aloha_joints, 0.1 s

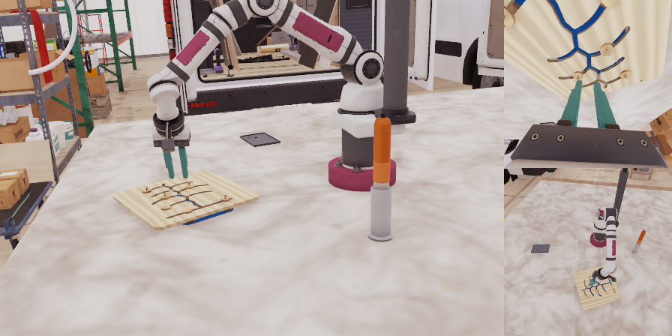R joints -10 51 82 -46 67 108, 463 -16 67, -4 -40 -92, 99 -17 3, 22. Camera 439 1155 443, -13 -94 -31, -99 15 -6
[-0.171, 0.888, 1.423, -0.800, 1.172, 1.889, 0.28]

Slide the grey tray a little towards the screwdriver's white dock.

[-0.075, 0.730, 1.713, -0.791, 0.902, 1.800, 0.29]
